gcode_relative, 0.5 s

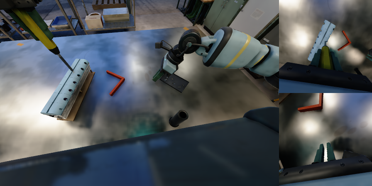R 509 -147 832, 1 47 -88, 90 -39 -20, 10. L 577 247 1045, 0 -1 -100, 0 -100 1, 30. Base. Camera 208 -11 1206, 51 -9 -85, -17 -99 0

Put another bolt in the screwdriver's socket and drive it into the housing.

T1 G91 G1 X-10.8 Y-109.8 Z-26.2 A-22.1 B1.3 C-10.9 S10.3
T2 G91 G1 X0.0 Y0.0 Z0.0 A0.0 B0.0 C0.0 S0.3
